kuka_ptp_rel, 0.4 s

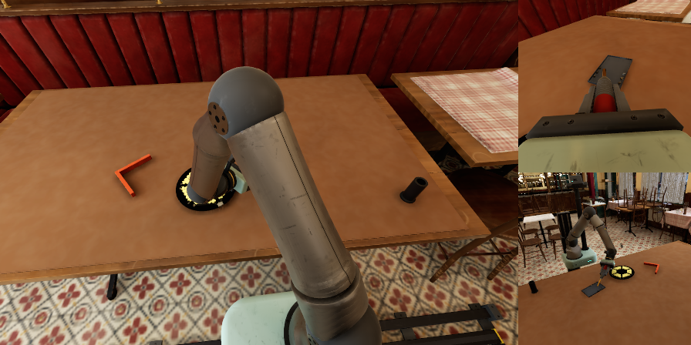R joints -27 38 10 121 -89 72 -22, 517 96 59, 60 -69 -40, -76 -65 0, 30. Torso joints 405. Base. Camera 9 141 652, 63 -7 -77, -12 -99 0

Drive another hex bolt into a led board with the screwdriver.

PTP_REL {A1 1.30, A2 2.54, A3 -1.36, A4 -3.05, A5 -2.02, A6 -1.42, A7 -0.70}
GRIP(0.2)
